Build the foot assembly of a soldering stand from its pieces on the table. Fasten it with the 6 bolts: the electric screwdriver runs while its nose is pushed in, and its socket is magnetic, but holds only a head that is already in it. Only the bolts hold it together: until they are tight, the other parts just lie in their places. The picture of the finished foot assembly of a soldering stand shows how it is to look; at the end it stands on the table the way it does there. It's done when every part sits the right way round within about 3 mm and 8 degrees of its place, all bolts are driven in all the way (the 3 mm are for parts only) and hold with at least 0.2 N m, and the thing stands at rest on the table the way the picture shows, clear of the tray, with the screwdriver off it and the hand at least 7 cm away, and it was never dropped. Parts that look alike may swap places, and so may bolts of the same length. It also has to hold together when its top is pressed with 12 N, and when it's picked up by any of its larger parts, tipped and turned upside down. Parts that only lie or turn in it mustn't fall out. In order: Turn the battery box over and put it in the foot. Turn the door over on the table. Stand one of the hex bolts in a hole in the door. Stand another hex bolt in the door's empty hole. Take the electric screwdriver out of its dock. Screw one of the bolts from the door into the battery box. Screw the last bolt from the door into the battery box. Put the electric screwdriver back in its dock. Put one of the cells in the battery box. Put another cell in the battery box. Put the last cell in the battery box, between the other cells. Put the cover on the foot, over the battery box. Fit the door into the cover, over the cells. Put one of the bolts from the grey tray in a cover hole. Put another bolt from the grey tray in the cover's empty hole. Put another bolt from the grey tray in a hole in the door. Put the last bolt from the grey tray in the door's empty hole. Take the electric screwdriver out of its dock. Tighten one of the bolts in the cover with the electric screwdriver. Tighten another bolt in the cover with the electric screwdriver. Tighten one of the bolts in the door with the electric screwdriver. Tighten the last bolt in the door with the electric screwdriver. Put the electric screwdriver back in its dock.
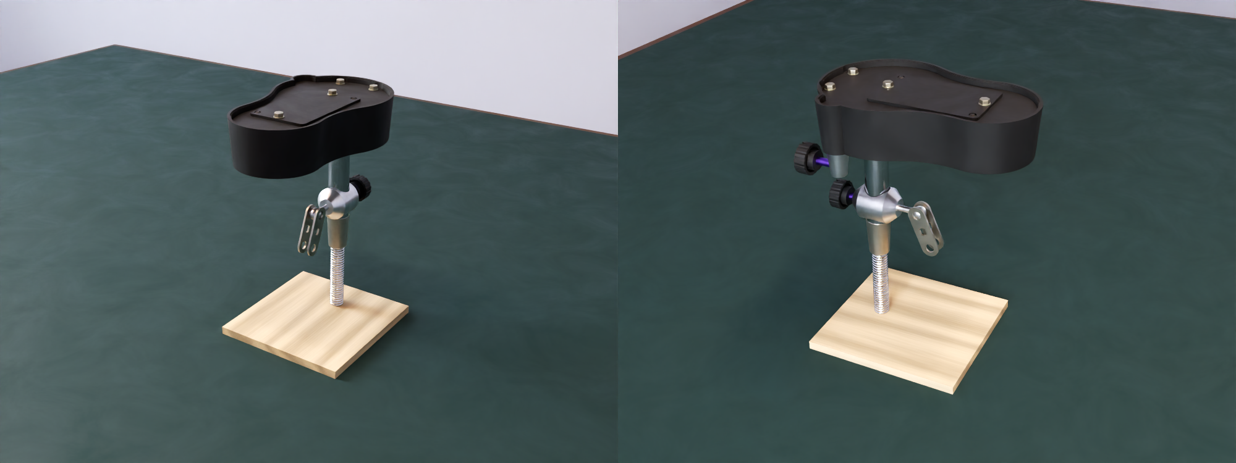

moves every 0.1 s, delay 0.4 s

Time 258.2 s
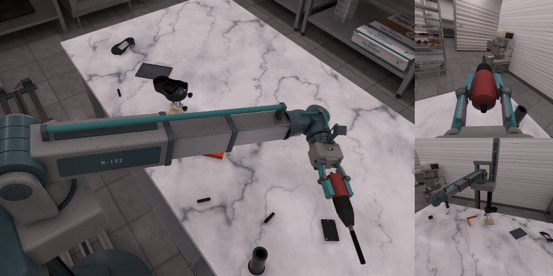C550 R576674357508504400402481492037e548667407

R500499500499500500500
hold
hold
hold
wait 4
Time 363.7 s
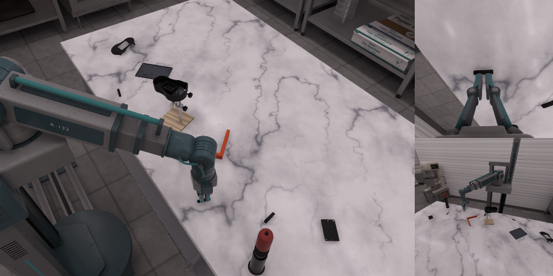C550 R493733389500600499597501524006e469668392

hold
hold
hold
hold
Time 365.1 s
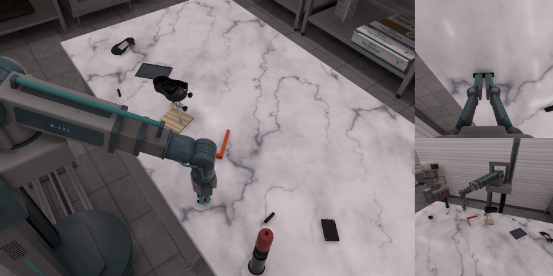C550 R493736389500600499597500524006e469670392

hold
hold
hold
hold
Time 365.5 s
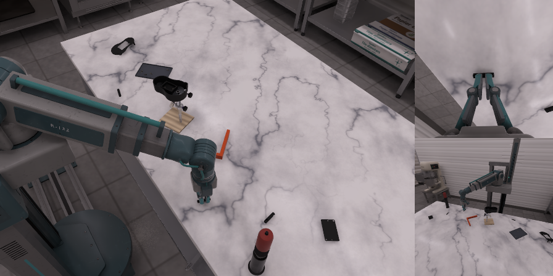C550 R493736389500600499597501524006e469670392

R500501500
R500502500
R500502502
R499502503
R499502506
R498502508
R498502509
R497502509
R498502508
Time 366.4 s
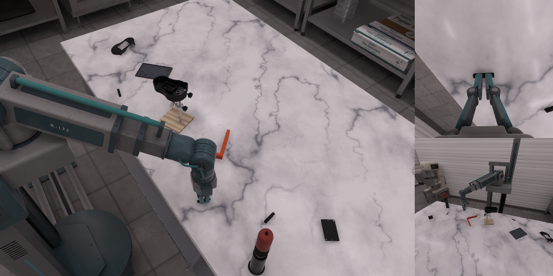C550 R492735389500600499597500524005e469670393

R498502506
hold
R500502502
R500501501
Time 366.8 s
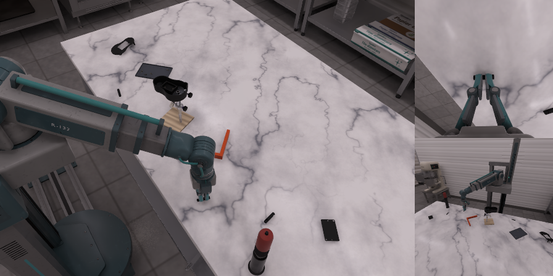C550 R492735392500600499597500524005e468670395

R501500501500500500503
R501498500
R500495500500500500518
R500492499
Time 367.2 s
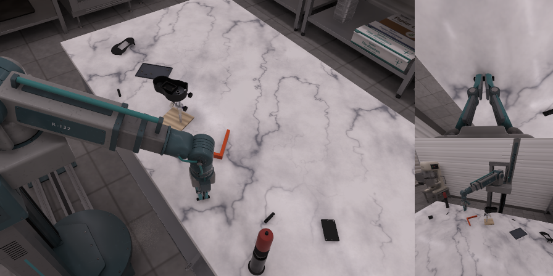C550 R491735393500600499597500524005e468670396

R500491499500500500524
R501492498
R501493497500500500519
R501494497
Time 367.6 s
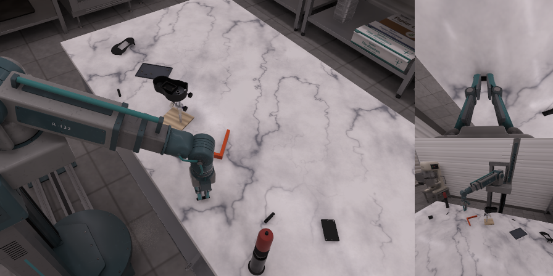C550 R491734393500600499597501524023e468669396

R501494497
hold
R500498499
hold
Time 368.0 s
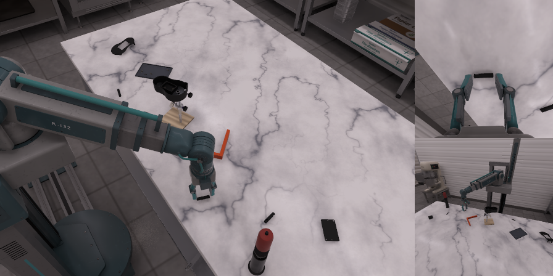C550 R492732392500600499597501524052e468667395

hold
hold
hold
hold
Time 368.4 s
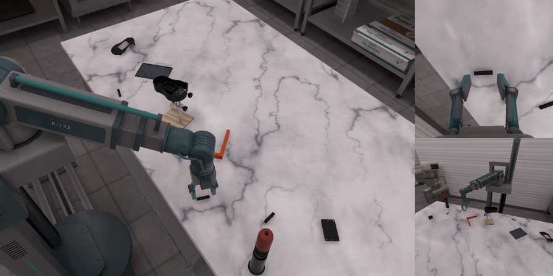C550 R492731392500600499597501524052e468666395

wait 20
R500500500500500500503
R500502501496500499503
R499505502490500498497
R499509503485499496500
R500512503483499495500
R500513502486499496500
R500511501
R500508501495500499500
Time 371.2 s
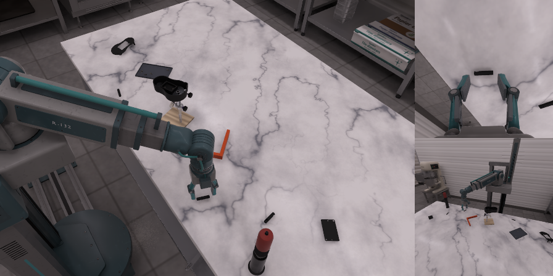C550 R492733392502599489597501524049e467667399

R500505500
R500503500
hold
hold
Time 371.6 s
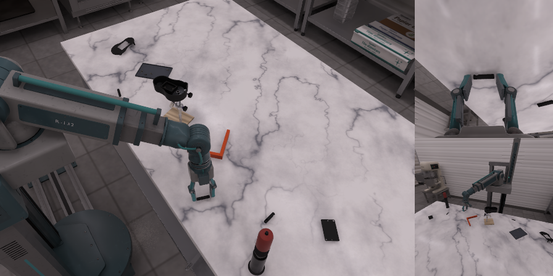C550 R492736392505598479597501524049e466671404

hold
hold
hold
hold
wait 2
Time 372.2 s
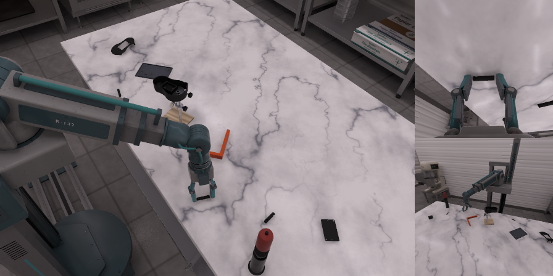C550 R492737392505598478597501524049e466671405

hold
hold
hold
R500500500500500500490
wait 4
R500500500500500500495
hold
hold
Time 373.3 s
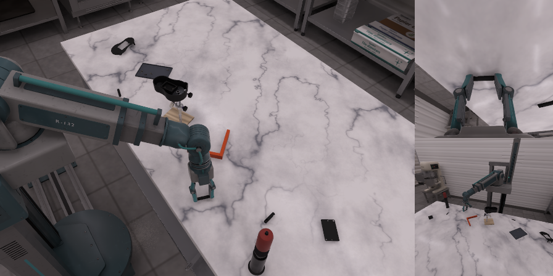C550 R492737392505598478597501524042e466671405

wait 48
R500498500
R499496500
R500493501
R499489503501501500500
R498484508501502499500
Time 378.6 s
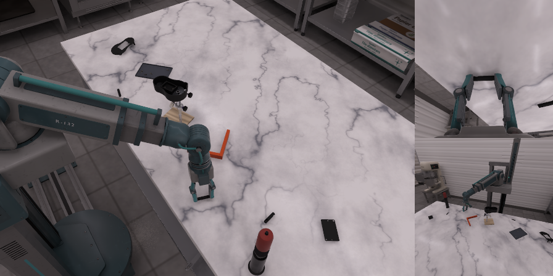C550 R492737392505598478597501524042e466671405

R497478517502504498500
R495473527502507497500
R493468537503510497500
R490464545504513497500
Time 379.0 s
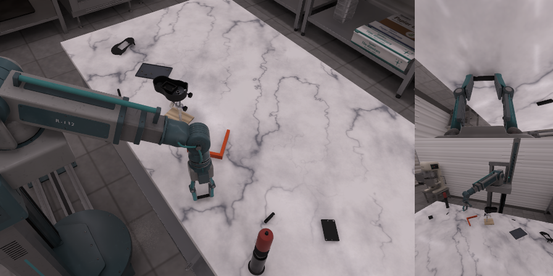C550 R491734393505598479597501524042e465669405

R488461551505514497500
R488459554506515497500
R489458556506515497500
R489457557506515498500
